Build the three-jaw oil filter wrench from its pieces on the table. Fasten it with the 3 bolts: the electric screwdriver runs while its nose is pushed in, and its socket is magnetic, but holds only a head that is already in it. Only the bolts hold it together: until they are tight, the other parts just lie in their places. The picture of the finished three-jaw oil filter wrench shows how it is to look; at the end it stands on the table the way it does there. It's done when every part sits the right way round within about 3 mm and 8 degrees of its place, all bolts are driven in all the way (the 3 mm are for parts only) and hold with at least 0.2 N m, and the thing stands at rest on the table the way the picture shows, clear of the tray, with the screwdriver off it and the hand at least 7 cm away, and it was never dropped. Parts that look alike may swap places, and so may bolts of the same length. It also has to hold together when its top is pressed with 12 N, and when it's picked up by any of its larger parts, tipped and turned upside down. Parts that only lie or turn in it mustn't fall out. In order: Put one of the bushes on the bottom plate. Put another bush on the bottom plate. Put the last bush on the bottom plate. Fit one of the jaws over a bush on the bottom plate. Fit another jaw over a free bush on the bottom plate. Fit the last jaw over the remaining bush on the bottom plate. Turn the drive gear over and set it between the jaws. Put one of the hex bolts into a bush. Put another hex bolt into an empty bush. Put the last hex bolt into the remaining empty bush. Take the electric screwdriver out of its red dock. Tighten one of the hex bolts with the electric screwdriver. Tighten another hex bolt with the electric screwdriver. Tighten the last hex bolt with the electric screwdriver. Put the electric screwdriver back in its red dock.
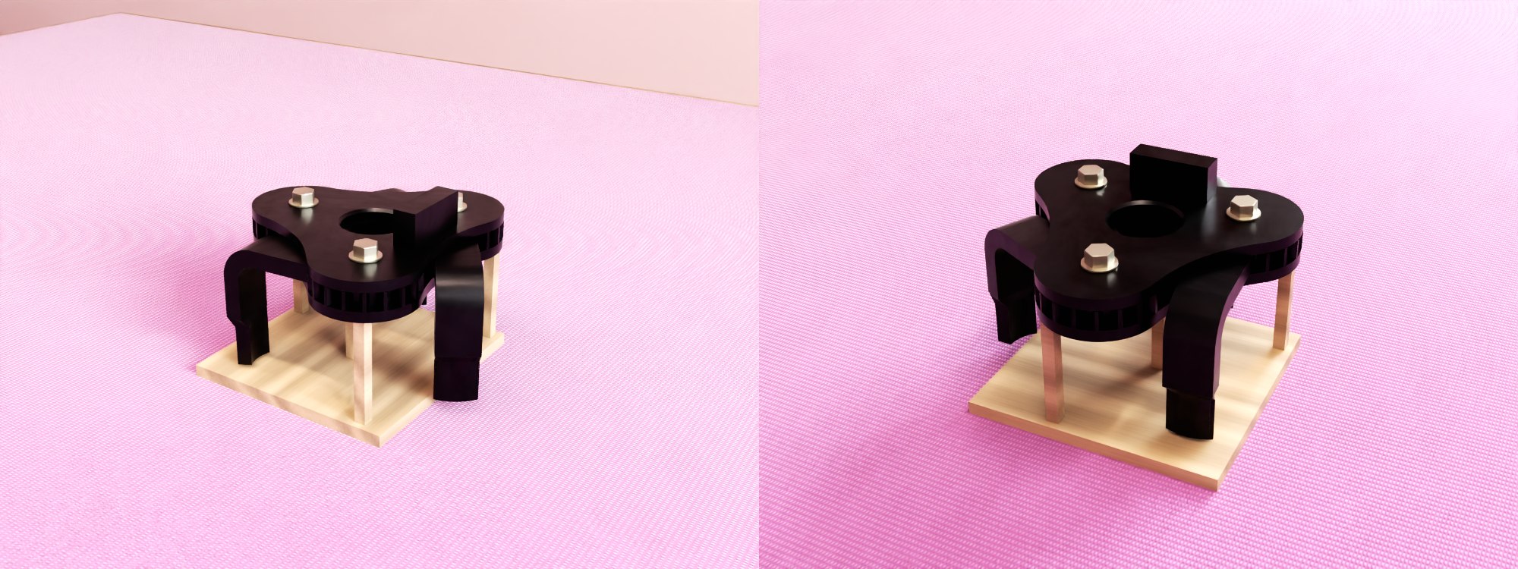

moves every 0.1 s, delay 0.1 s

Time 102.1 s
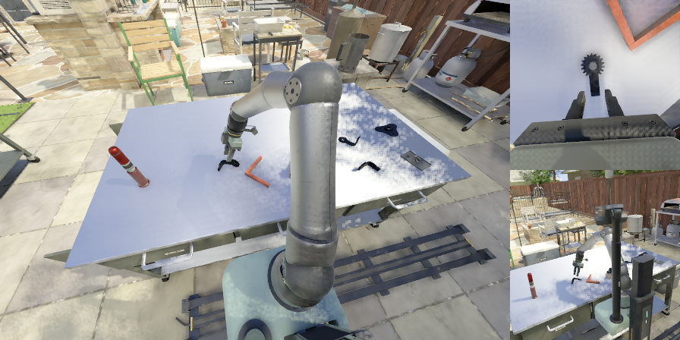C552 R466646383469594486539499408036e525540329 E487552

hold
hold
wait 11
R501502500
R502505501
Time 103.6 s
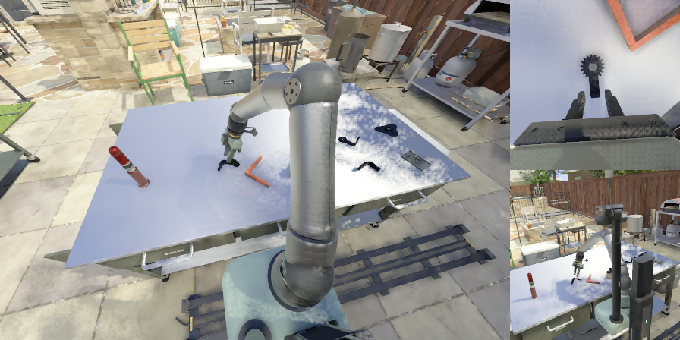C552 R466647383469594486539499408036e525540329 E487552

R504510502
R504512502
R501512501501499499500
R498512500
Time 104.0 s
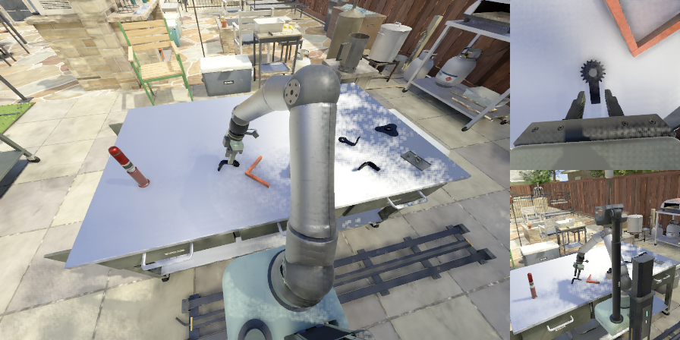C552 R468651384469594486539499408036e525542331 E487552

R497509499500500500500
R499505499
hold
hold
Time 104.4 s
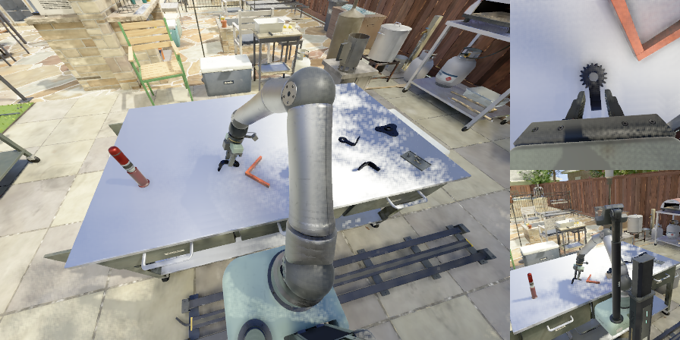C552 R467654384469594486539499408036e525543332 E487552

R500500500500500500474
hold
hold
hold
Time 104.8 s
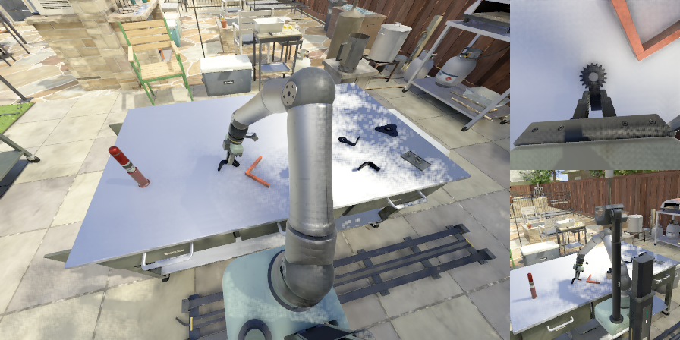C552 R467654384469594486539499408020e525543332 E487552

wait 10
R500499500
R500496500
R500490500
R501481500500501500500
R502473500499503500500
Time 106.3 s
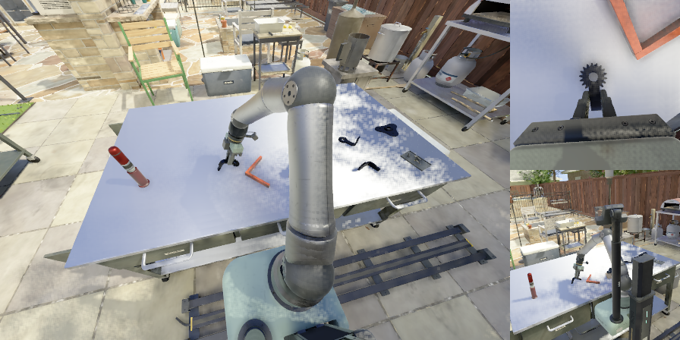C552 R467652384469594486539499408020e525541330 E487552

R507466500498508499500
R513462499496514497500
R518460499495520497500
R521459500494525496500
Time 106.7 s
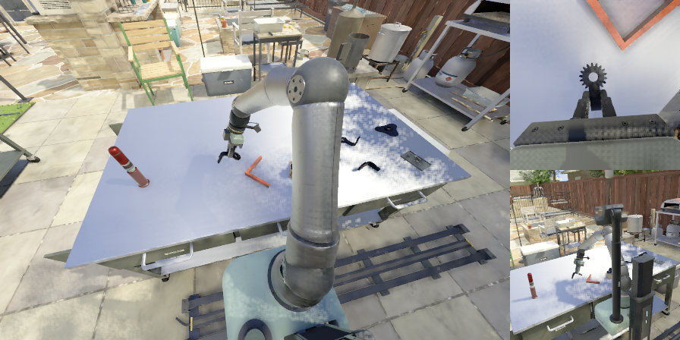C552 R471636383470595488523495403020e526534320 E487552

R523462500493528496500
R523467500492528496500
R523475499492528496500
R523483498493529496500
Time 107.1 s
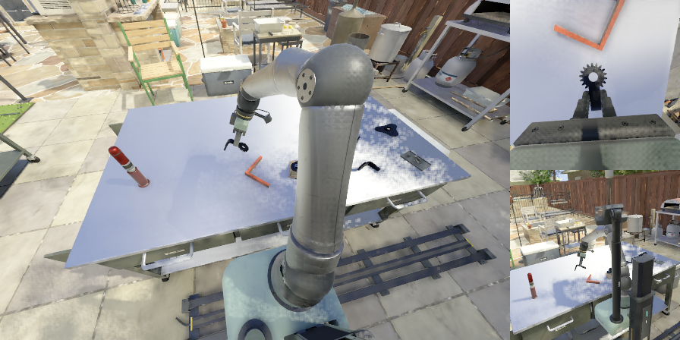C552 R481621383471595490480484403020e527528310 E487552

R524492499494529497500
R525498500493529497500
R525500500493530497500
R524501499494530497500
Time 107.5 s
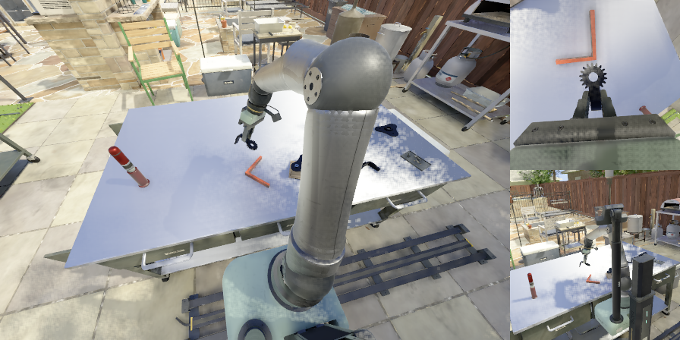C552 R492618383472596493439477424020e528526305 E487552

R524501499494529497500
R524500500494529497500
R525500499494530498500
R525499498494530498500
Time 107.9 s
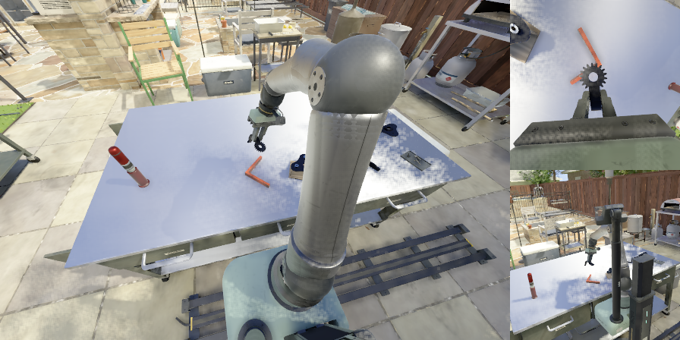C552 R502618383474597496411475461020e529525302 E487552

R525499499494529498500
R525500498494529499500
R526500497494530499500
R525499498494530499500
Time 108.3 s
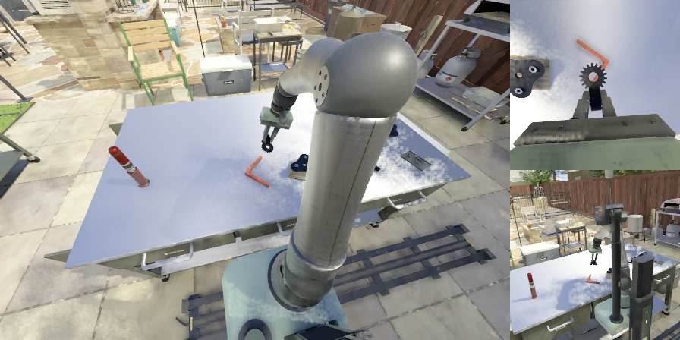C552 R513618382475597499403476508020e530524300 E487552

R524499499495530499500
R524499500495530499500
R524499500495530500500
R524500500495530500500
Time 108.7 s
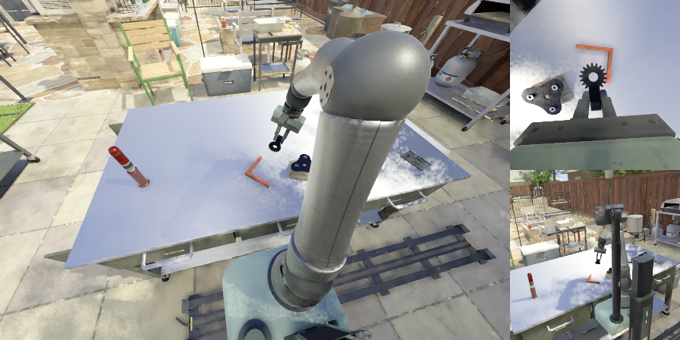C552 R524618382477597502417480552020e531523299 E487552

R525500499495530500500
R524500499495530500500
R524500499496530500500
R525499499496530500500
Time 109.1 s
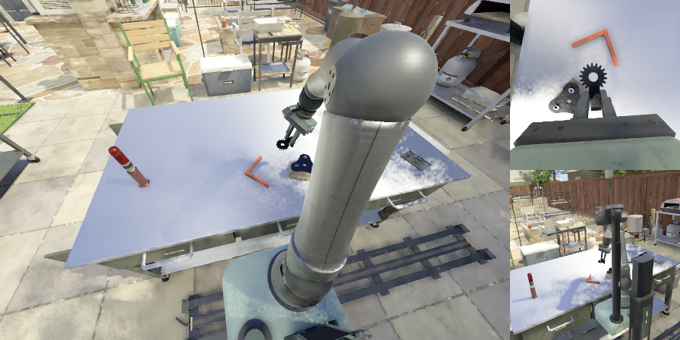C552 R535618382479598505450485585020e532523298 E487552

R525500500496530501500
R525502500496530502500
R525502499496530502500
R524503499496530501500
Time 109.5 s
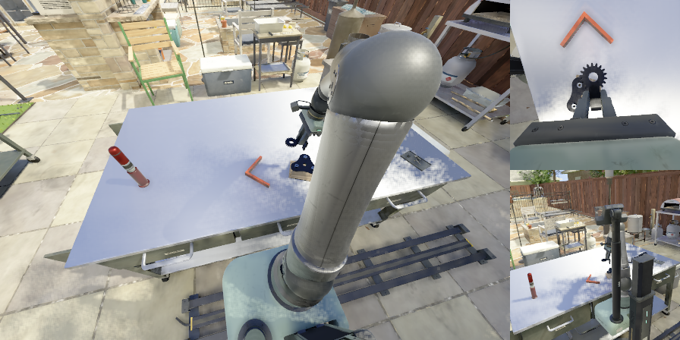C552 R546619382480598508494491599020e533523299 E487552

R523506500496529501500
R523508500497528502500
R523510500497528502500
R521512500497525502500
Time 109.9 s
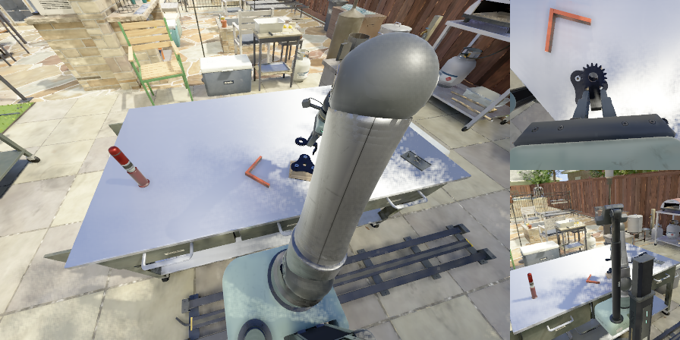C552 R557622383482598511538497592020e534524302 E487552

R515514500498518501500
R510514499499512501500
R504512499500506501500
R501508499500502500500
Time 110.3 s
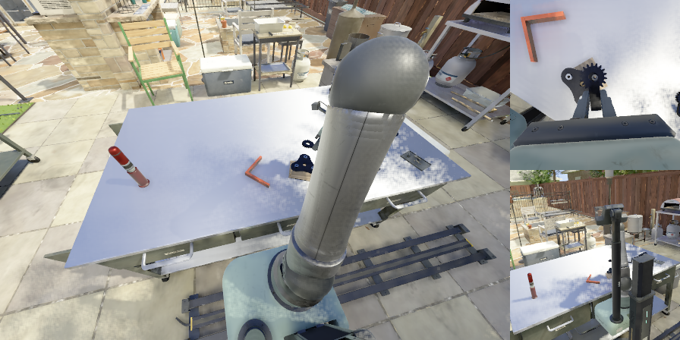C552 R563628383483598513560501580020e536526305 E487552

R499503499
hold
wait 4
R500500500
R500502500499500499500
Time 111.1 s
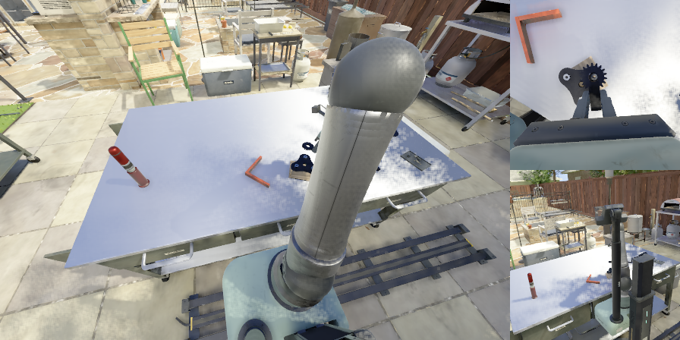C552 R563630382483598513561500579020e535526306 E487552

R500505500498500497500
R501510500496500494500
R501514500494500492500
R500516502493500491500
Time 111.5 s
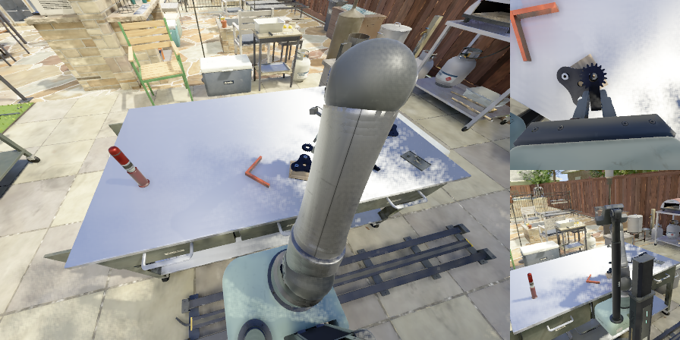C552 R563633382489599508561500579020e533528309 E487552

R500516502493500491500
R500513502495500493500
R500508500497500495500
R499503500
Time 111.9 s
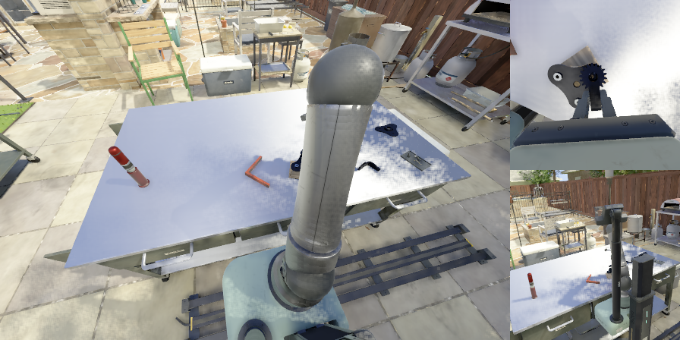C552 R563640383501600499561500579020e530531315 E487552

hold
R500499500
hold
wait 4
R500501499499500500500
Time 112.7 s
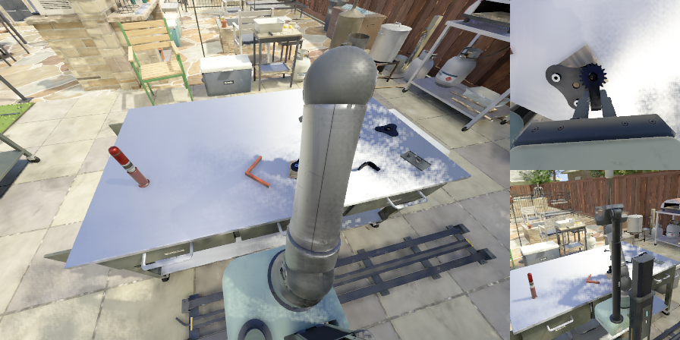C552 R563640383502600498561500579020e529531315 E487552

R500503498
R500505498
R500505497
R501504498500500501500
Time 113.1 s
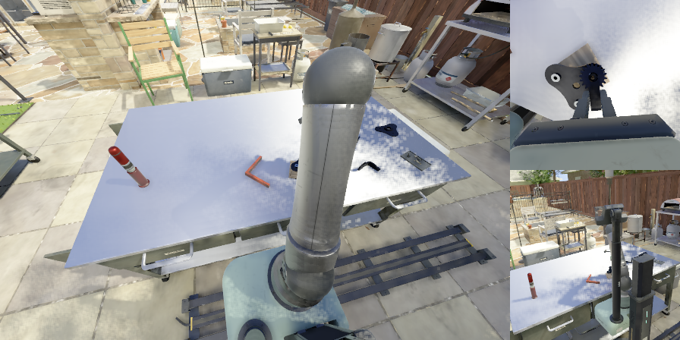C552 R563642382502600498561500579020e529531316 E487552

R501502498501500501500
R501501499501500501500
R501500499501500502500
R501501500502500503500
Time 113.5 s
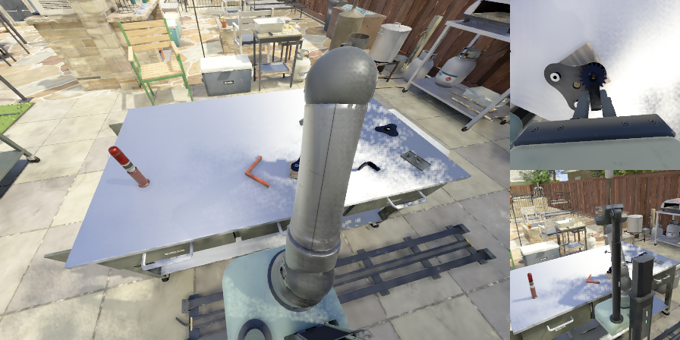C552 R564643381500600499561501579020e531531316 E487552

R500501499503500503500
R500501499503500503500
R501502500503500504500
R501503500503500505500
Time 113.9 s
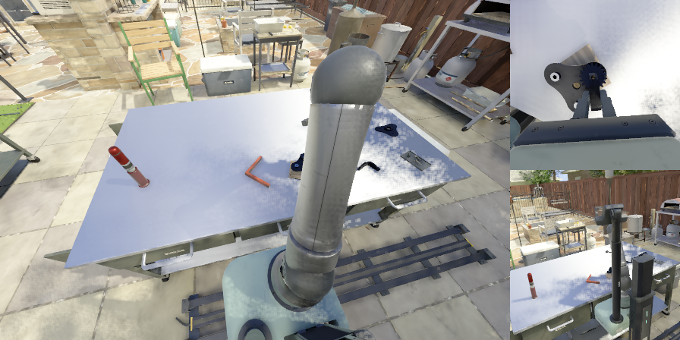C552 R564644381495600503561500579020e533531315 E487552

R500503500503500504500
R500502499503500504500
R500502499503500504500
R500503500503500504500
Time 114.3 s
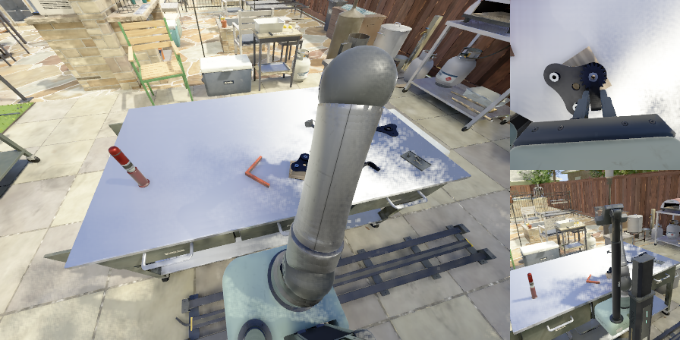C552 R564646381488599508561501579020e536530314 E487552

R500503500503500504500
R500503500503500503500
R500502500502500502500
hold
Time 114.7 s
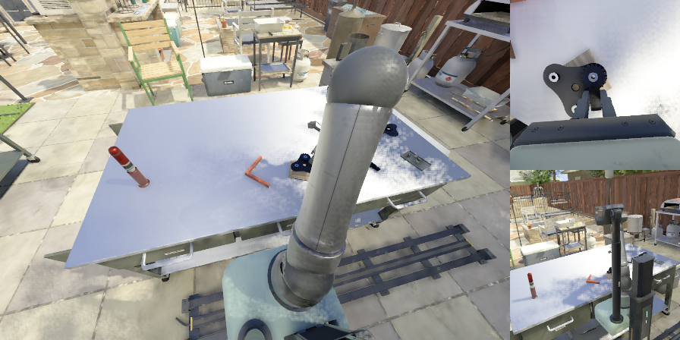C552 R564647381483598513561500579020e539530314 E487552

hold
hold
R500501500
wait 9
R500501501
hold
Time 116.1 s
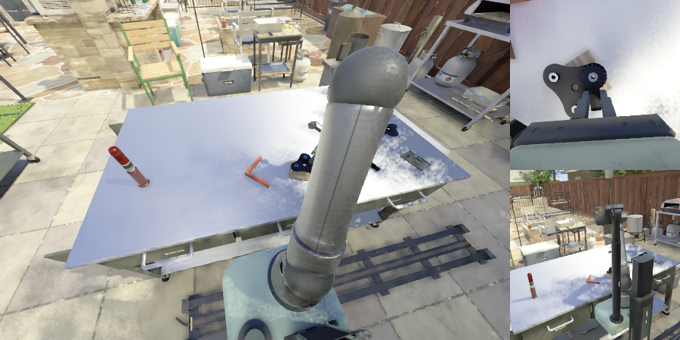C552 R564647382483598513561500579020e539530314 E487552

R500502501
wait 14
R500502501
R500502502
hold
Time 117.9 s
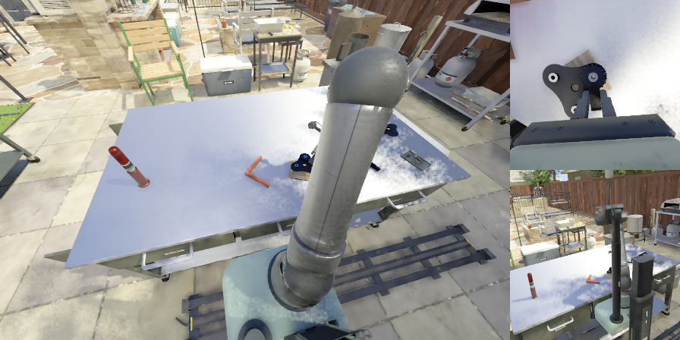C552 R564647382483598513561500579020e539531314 E487552

hold
hold
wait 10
R500502501499501500514
R500502501499501500505
